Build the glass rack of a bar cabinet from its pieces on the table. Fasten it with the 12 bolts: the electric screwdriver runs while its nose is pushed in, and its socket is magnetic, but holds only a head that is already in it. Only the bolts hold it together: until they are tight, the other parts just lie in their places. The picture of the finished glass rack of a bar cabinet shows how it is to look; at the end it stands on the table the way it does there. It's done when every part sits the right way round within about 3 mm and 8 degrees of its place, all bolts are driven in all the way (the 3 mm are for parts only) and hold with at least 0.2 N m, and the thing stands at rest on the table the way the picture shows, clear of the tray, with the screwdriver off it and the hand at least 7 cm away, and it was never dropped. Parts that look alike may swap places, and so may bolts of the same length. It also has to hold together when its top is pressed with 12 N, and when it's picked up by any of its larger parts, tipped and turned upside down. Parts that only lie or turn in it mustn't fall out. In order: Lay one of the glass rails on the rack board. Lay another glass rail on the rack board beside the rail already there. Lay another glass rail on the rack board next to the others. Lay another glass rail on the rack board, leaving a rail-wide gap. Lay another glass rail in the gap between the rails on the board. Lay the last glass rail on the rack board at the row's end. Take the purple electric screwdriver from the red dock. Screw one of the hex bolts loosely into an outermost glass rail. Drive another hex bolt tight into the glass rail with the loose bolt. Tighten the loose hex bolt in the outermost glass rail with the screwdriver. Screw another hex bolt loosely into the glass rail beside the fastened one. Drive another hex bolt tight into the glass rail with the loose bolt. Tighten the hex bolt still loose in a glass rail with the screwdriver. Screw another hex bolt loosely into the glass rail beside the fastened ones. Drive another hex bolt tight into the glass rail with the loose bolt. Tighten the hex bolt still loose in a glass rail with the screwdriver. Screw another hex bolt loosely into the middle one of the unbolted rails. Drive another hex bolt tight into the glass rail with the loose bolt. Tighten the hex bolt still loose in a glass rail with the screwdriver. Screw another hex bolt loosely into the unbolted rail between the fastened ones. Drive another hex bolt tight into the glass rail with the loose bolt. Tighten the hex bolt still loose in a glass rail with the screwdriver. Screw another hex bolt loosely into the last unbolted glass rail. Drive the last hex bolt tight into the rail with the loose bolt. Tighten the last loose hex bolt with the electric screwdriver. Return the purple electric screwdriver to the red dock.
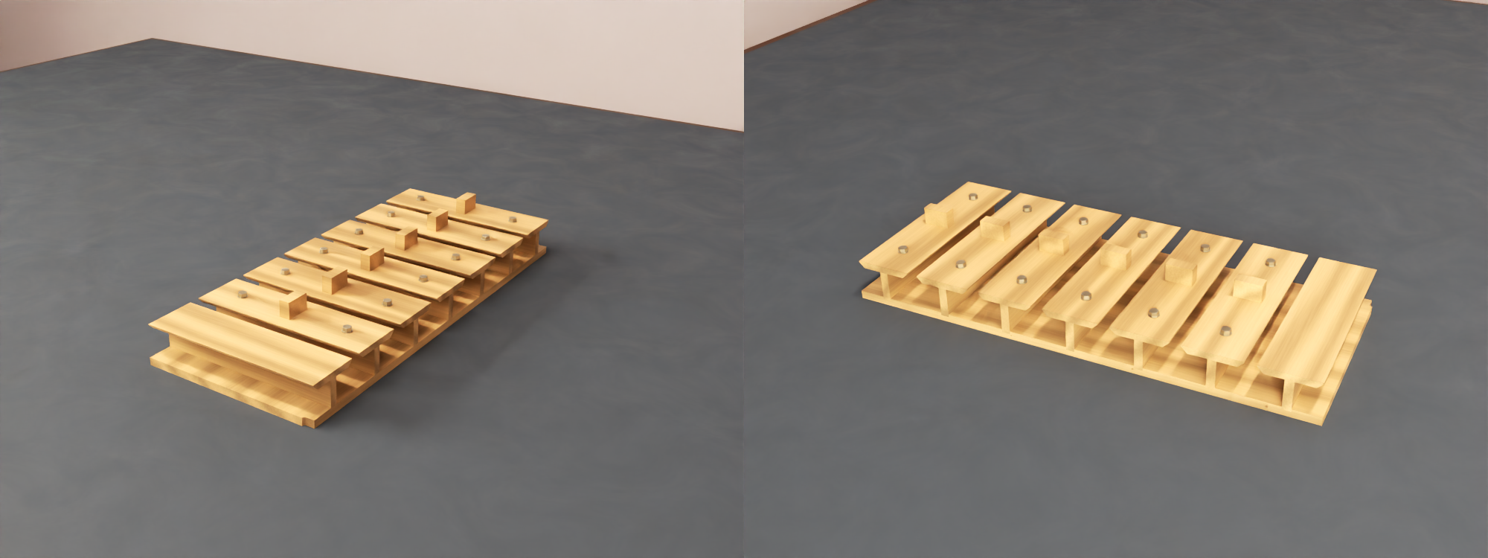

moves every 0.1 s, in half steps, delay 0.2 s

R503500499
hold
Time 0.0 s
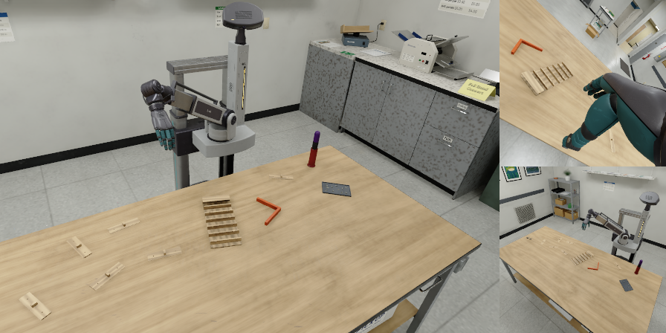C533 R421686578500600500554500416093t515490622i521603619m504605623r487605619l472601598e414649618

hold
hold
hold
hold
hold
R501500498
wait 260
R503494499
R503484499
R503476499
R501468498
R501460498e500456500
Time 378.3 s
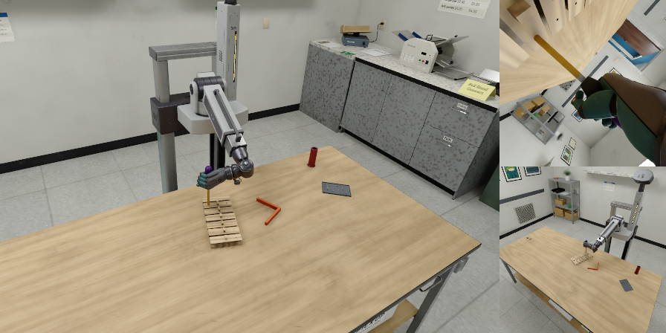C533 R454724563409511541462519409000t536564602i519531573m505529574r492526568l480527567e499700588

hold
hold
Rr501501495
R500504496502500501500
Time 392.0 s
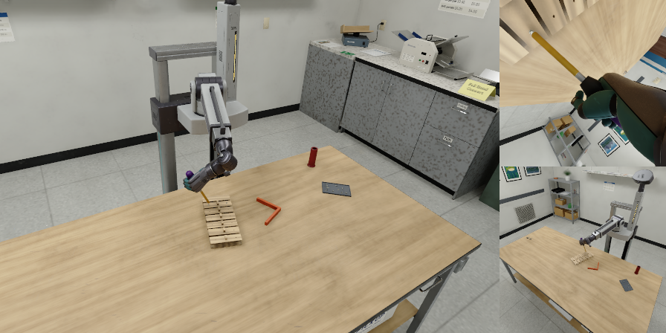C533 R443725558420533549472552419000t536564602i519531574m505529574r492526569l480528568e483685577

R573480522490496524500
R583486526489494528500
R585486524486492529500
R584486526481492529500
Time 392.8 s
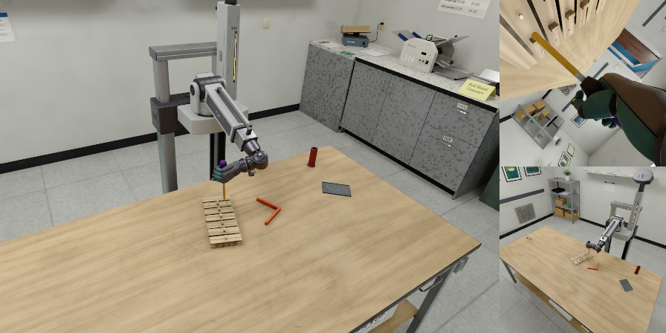C533 R473718567408512536467522408000t536564602i519531574m505529574r492526569l480528568e514694593

R503516499
Rl501500486
R501502498r500500494
hold
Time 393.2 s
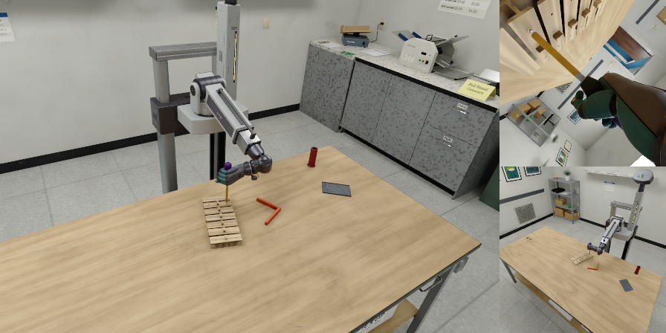C533 R475721568407510536466519408000t536564602i519531574m505529574r491526568l480527567e516698594

Rl502501486
hold
hold
Rl502501486
hold
Rl503501486
hold
hold
Ri501500496
Rl502501486
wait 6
Ri501499496
hold
Rr500501495
hold
hold
hold
hold
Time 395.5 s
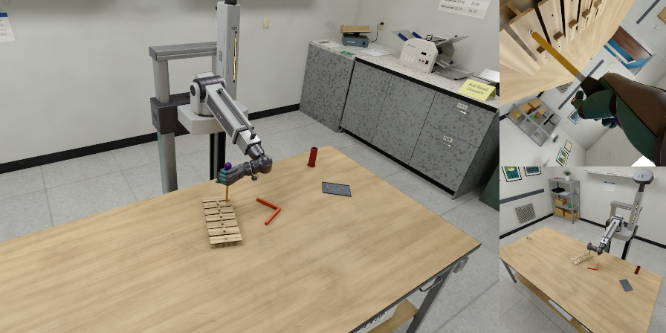C533 R475721568407510536466519408000t536564602i519532573m505529574r492526568l480528567e516698594

hold
Rl501500486
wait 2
Rl502501486
Rr500500494
hold
Rl502501486
hold
R499502497
hold
R501502498
R500504500
hold
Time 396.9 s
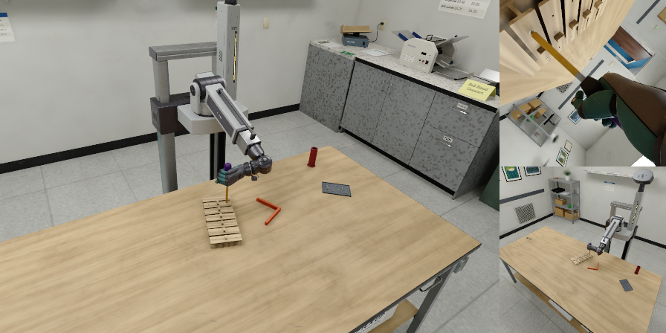C533 R475722568407510536466519408000t536564602i519532573m505529574r492526568l480528567e516699593

R501502498
Rl503501485
R499502497
hold
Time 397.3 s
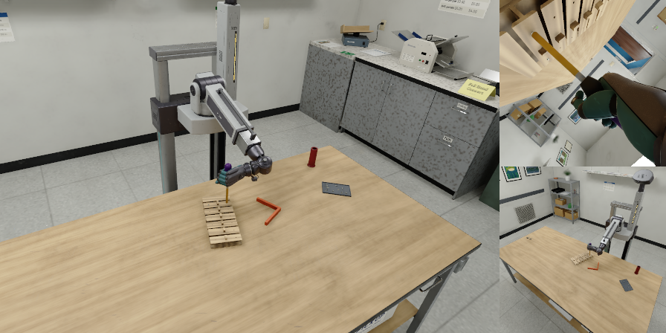C533 R475722568407510536466519408000t536564602i519532573m505529574r492526568l480528567e516699594

hold
Rl502500486
hold
hold
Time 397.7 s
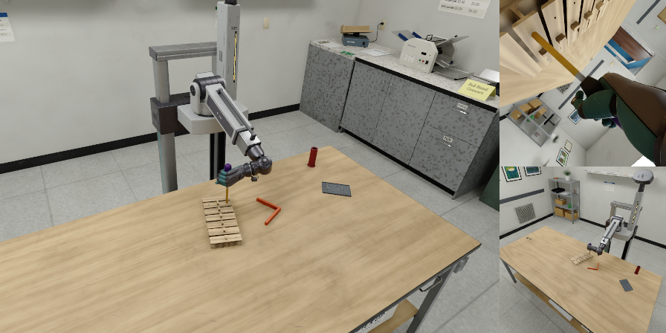C533 R475723568407510536466519408000t536564602i519532573m505529574r492526568l481528567e516700593

hold
hold
hold
hold
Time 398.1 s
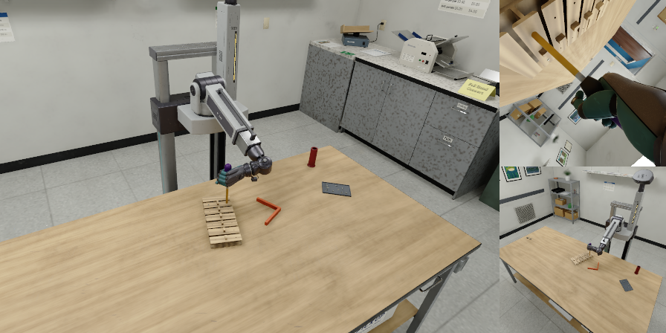C533 R475723568407510536466519408000t536564602i519532573m505529574r492526568l480528567e516700593

hold
hold
hold
hold
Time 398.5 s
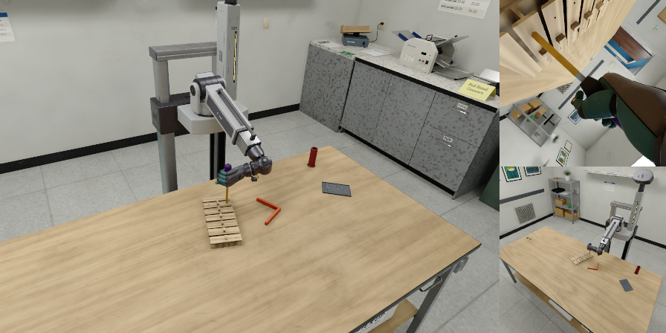C533 R475723568407510536466519408000t536564602i519532573m505529574r492526568l480528567e516700593

hold
hold
hold
hold
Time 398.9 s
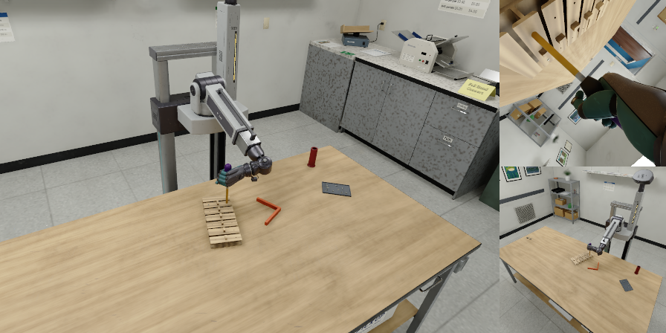C533 R475723568407510536466519408000t536564602i519532573m505529574r492526568l480528567e516700593

hold
Ri500498497
hold
hold
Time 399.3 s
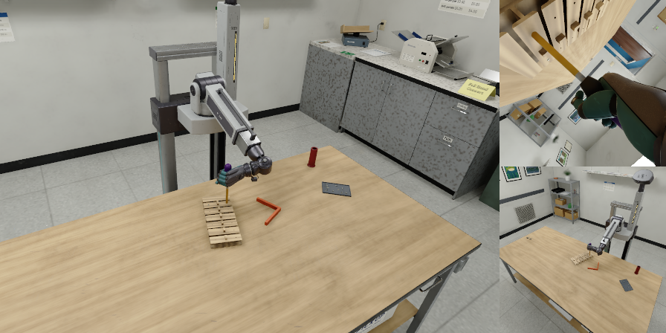C533 R475723568407510536466519408000t536564602i519531574m505529574r492526568l480528567e516700593

hold
Ri501499496
hold
Ri501500496r499500495
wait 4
Rr500501495
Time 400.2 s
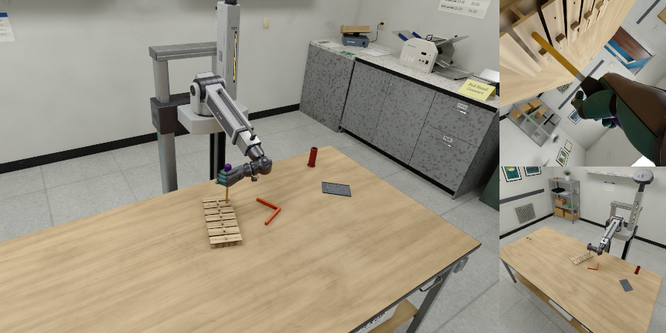C533 R475723568407510536466519408000t536564602i519531573m505529574r491526568l480527567e516700593

hold
hold
R501500498
R501502498
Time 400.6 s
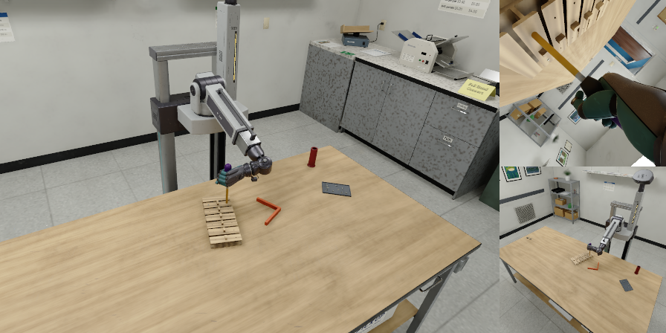C533 R475723568407510536466519408000t536564602i519531573m505529574r492526568l480527567e516700593

R500504500l502501486
R498506499
R499508497
R501508498
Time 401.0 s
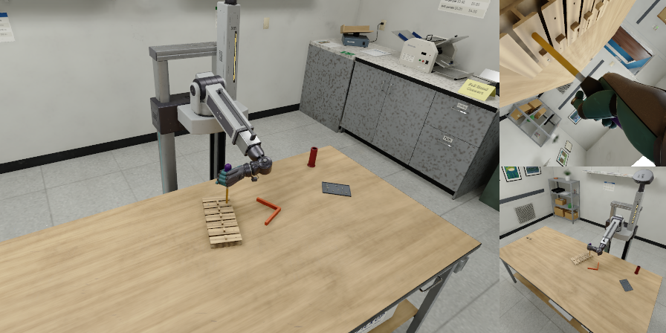C533 R475723568407510536466519408000t536564602i519531574m505529574r491526568l480527567e516700594

R501508498
hold
hold
hold
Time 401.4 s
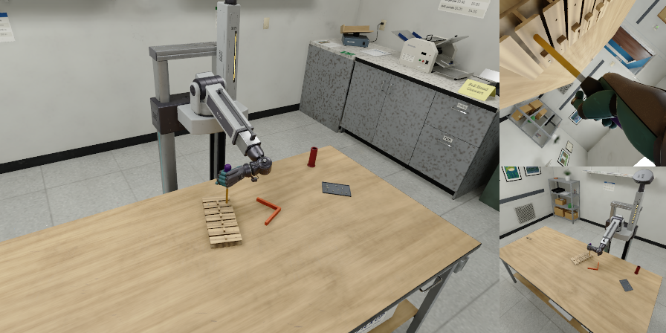C533 R475724568407511536466519408000t536564602i519531574m505529574r491526568l480527567e516700594

R501506498
hold
hold
Rr501500494
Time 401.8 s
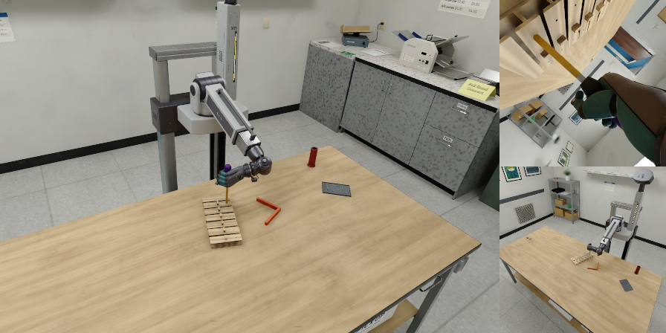C533 R475724568407511536466519408000t536564602i519531574m505529574r491526568l480527567e516700594

R502506496
hold
hold
hold
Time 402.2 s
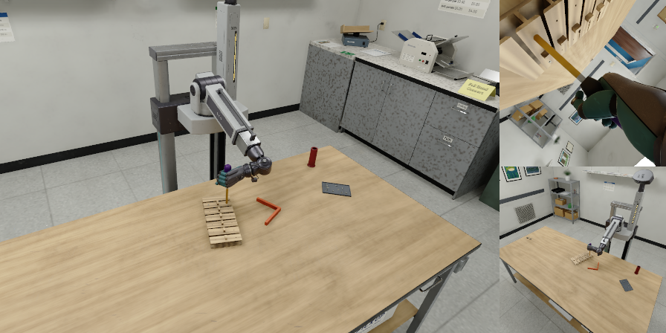C533 R475724568407511536467519408000t536564602i519532574m505529574r492526569l480528568e516701594

R501506498l502500485
Rt498502500
Rr500500494
hold
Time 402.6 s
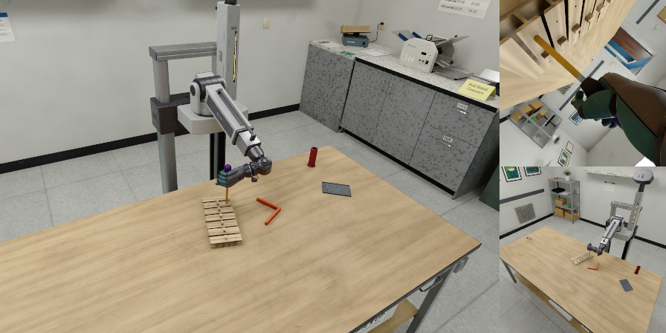C533 R475724568407512536467519408000t536564602i519532574m505529574r492526569l479528568e516701594

Rt498503499
hold
Rt497503498
Rt497503498
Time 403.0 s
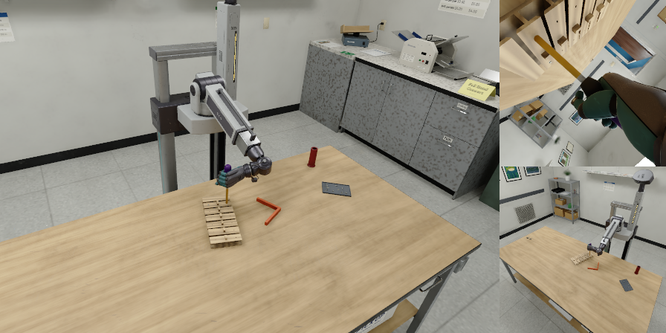C533 R475724568407512536466519408000t536564603i519532574m505529574r492526569l479528568e516700594

Rl503501485
Ri502499496
Rl503501484
Rt497503498
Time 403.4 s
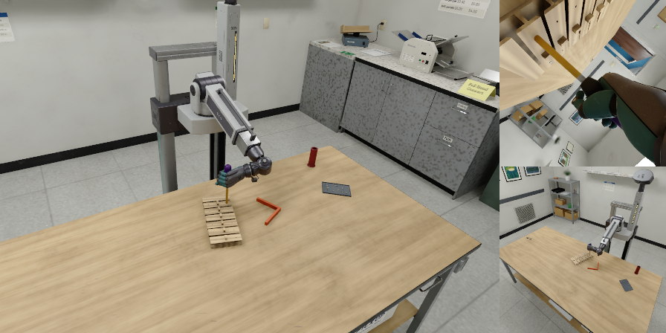C533 R475724568407512536466519408000t535565602i519532574m505529574r492526569l479528568e516700594

Rt498502499r500500493
Rt499501500
hold
Rt499501500
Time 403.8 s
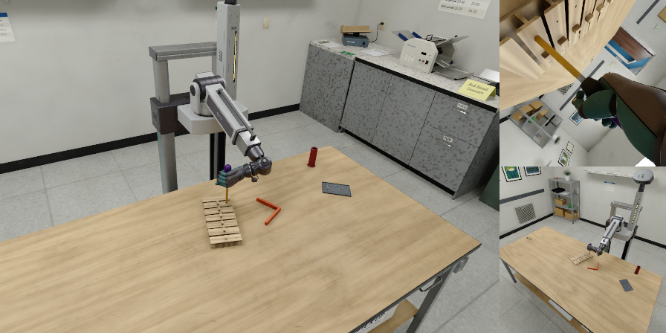C533 R475724568407512536466519408000t535565602i519532574m505529574r492526568l480528567e516700594

hold
Rl503500484
Ri501499495
hold
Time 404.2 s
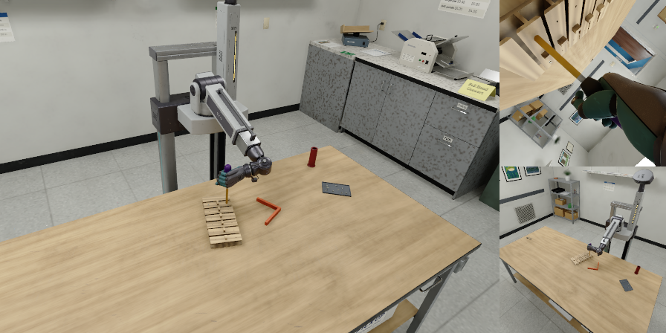C533 R475724568407512536466519408000t536564602i519532574m505529574r491526568l480528567e516700594

hold
hold
hold
hold
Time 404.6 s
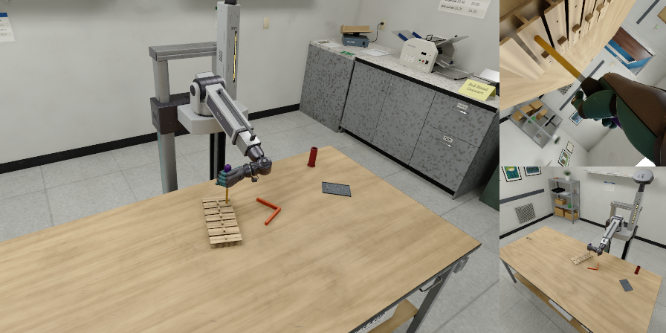C533 R475724568407512536467519408000t536564602i519531574m505529574r491526568l480527567e516700594

hold
Ri500499495
hold
Rr501501494
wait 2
Rt498502499
hold
Rl503501485
Rt497502498i501499495
Rt497503498
Rr500500494
R500504496
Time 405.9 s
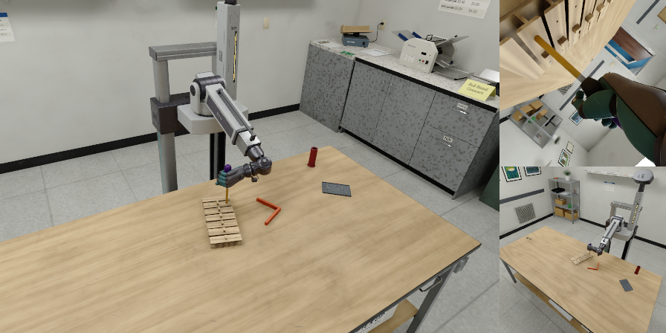C533 R475724568407512536466519408000t535565602i519531574m505529574r492526568l480527567e516700594

R496500494504500500500
R491498490509500495500
R485502485512500486500i502499495
R476508484515500478500
R471512481517502475500
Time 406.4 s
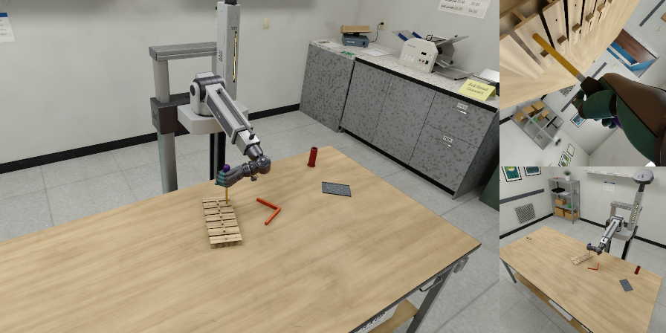C533 R473724566408515537468526409000t535565602i519531574m505529574r492526568l480527567e514697592

R469514481516504472500t499501500
R472516484515504474500
R476516486516502476500t499501500r499501494
R481512488512502481500
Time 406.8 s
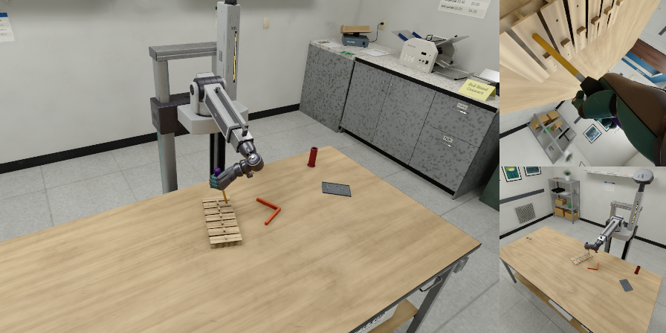C533 R467727563414528542472543414000t535564602i519531574m505529574r492526568l480527567e505691586

R488508493508502486500
R493502495
R499496497501500498500
R501486498
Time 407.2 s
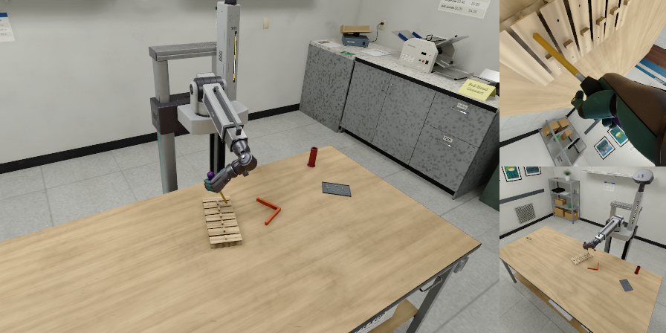C533 R464729561418534545476552418000t536564602i519531574m505529574r491526568l480527567e500689582

R500482500
R500488500r500501493
Ri501500495
hold
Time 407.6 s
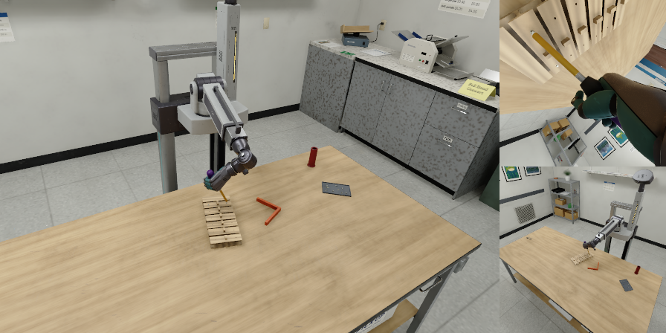C533 R464727562418534545476552418000t536564602i519531574m505529574r491526568l480527567e500686582

hold
hold
hold
Ri500499495
Rr500500494
Rt497502499
hold
Rl502501486
Rt498503499i501499495
hold
hold
hold
Rt497503498
hold
hold
Ri502499495
hold
Rl503501485
Ri502498495
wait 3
Rt499501500
hold
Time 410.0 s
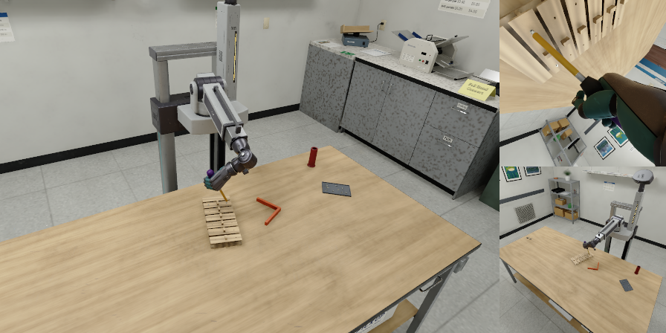C533 R464727562417534545476552418000t536564602i520531574m505529574r492526568l480528567e500686582

Rt500501500
Ri501499495
Rl502500486
Rt498501499
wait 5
Ri500499495
hold
hold
hold
Rt498502500
hold
Rt497503499
hold
hold
Ri501500495
hold
Rt497503498r501501493l503501485
hold
Rt497503498
hold
Rr500500493
Rt498503499
Ri502499495r499500493
hold
Rl502501486
hold
hold
hold
Ri501498495
hold
Rt497503498
hold
hold
hold
hold
R503498499499500497500
R517492507498502490500
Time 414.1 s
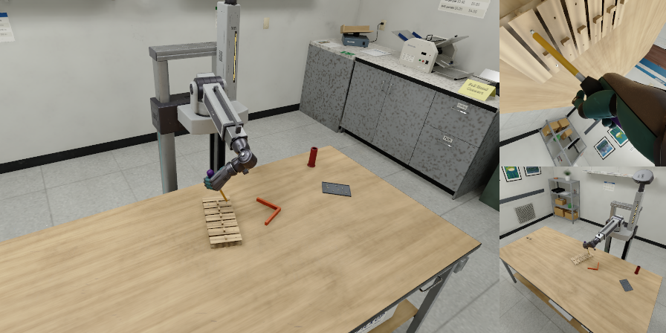C533 R464727562417534545476552418000t534565601i519531574m505529574r492526568l480528568e500686582

R536488517496506483500t497503499
R557488530493508475500
R572494541492512466500
R581496544494514463500
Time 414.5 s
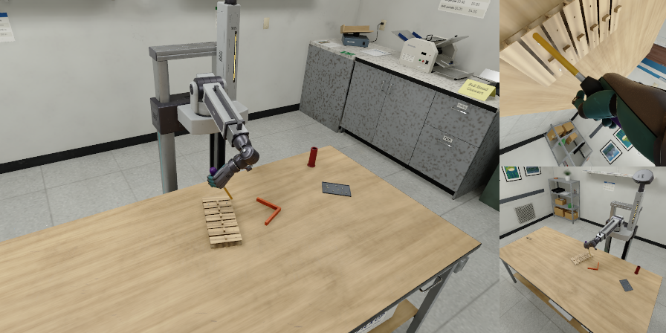C533 R471725566423544547479552417000t534565602i519531574m505529574r492526568l480528568e502681586

R583498545496516464500r500501494
R583498545498518462500
R584498543502518464500
R584498543506518466500t499502499l502500486
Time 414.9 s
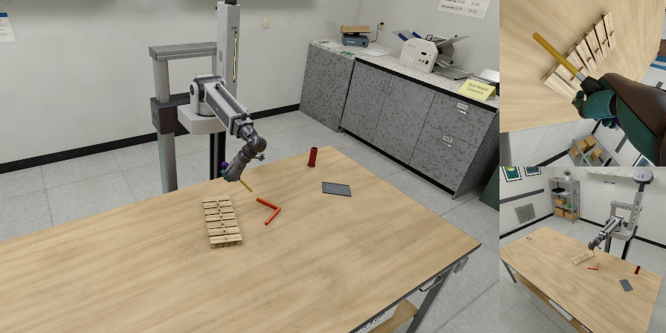C533 R490726576443564552484553417000t534565602i519531574m505529574r492526568l480528568e507673593

R585500546507520466500t500501500
R585498546510520470500
R584498543512520470500t499501500
R582500543516520472500
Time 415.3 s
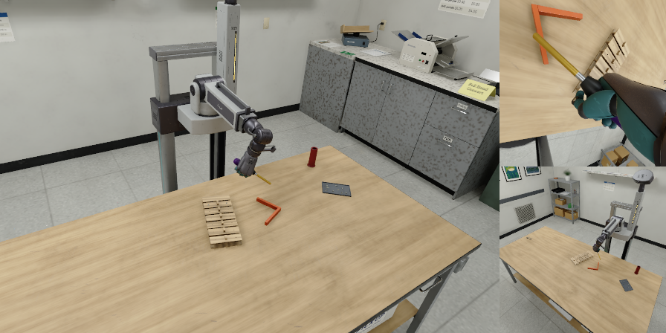C533 R510726587467572561487561422000t536564603i519531574m505529574r492526568l480527568e512669598

R582502543520520473500
R585504542521520476500
R585504542523520477500
R584504543525520480500
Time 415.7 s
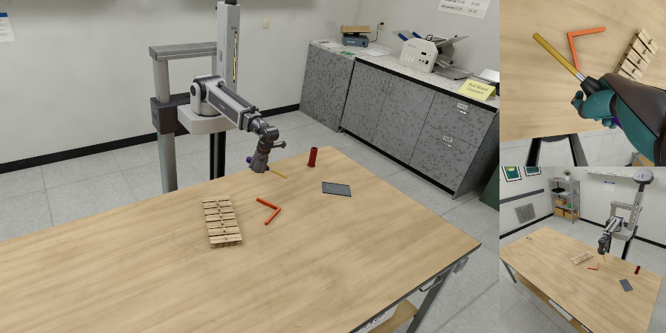C533 R529726598489567573489573432000t536564603i519531574m505529574r492526568l480527568e518670599

R584504543527520483500r500500493
R585502542528520485500
R585502542531518487500i502499494
R585504542532518490500
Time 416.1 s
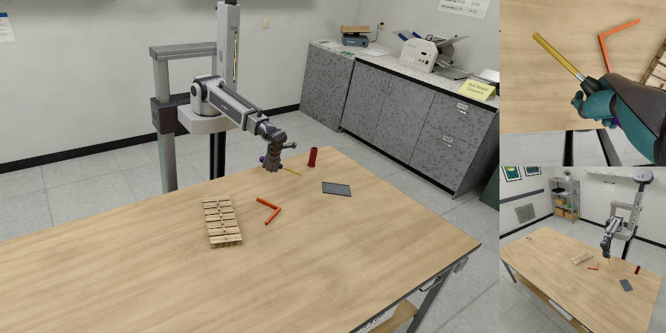C533 R548727608507552585490586449000t536564603i519531574m505529574r492526568l480527568e527674598

R586506542534518492500
R584506543534516492500
R583506545535514495500l503501486
R584506543536514497500
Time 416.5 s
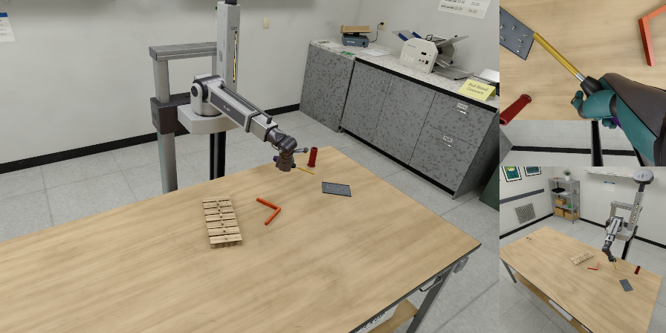C533 R568727619521528594491596473000t536564603i520531574m505529574r492526568l480527568e539682597

R586506544537514500500i501499494
R586506544536512502500
R585510542535510504500
R575522540533508505500
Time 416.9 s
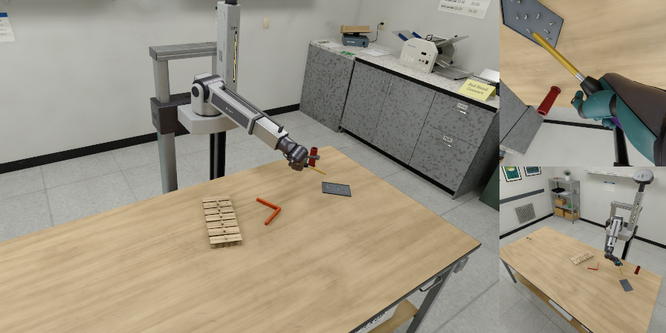C533 R587728630529502596489599501000t536564603i519531573m505529574r492526568l480528568e553692598

R562538534528508505500
R543552522520506504500i500500495
R527560513512504503500
R513552505
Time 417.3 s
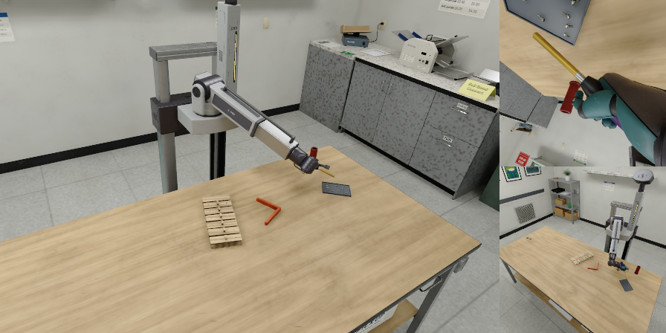C533 R601735637533483593486596522000t536564603i519531573m505529574r492526568l480528568e565707599

R503538499
R499518497t498502499l502500486
R498504499t498502498i501499495r499500494
hold
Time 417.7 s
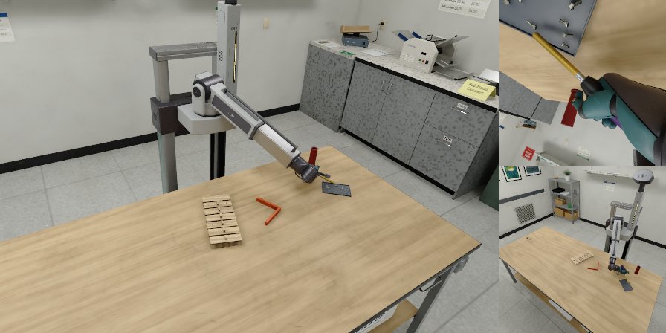C533 R603743638534481592486596525000t536564603i519532573m505529574r492526568l480528568e567716599

hold
Rt497502499
hold
hold
Rr500501494
hold
hold
hold
Rt497503499
Rr500500494
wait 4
Ri502498495
Rl503501486
Rr501500494
Rt499501500
hold
Rt500501500
Rt499501499
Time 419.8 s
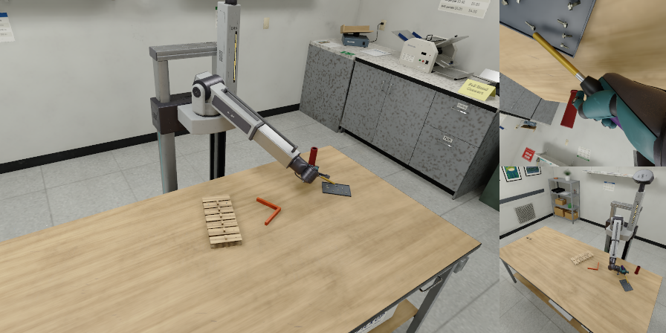C533 R603743638535481592486596525000t536564603i519531574m505529574r492526568l480528568e567716600

Ri501499495r500500494
Rl502501486
Rr499500494
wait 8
Ri500500495
Rl502500486
hold
hold
hold
hold
Rt498502500
hold
Rt497502499
Rt497503499i501499495
Rr500501493l502501486
hold
Rt497503498
hold
hold
Ri502499495
hold
hold
Rt499501499
Rr501500494l503501486
hold
Rt499501500
R501500498
R502504496
R502508494r500500494
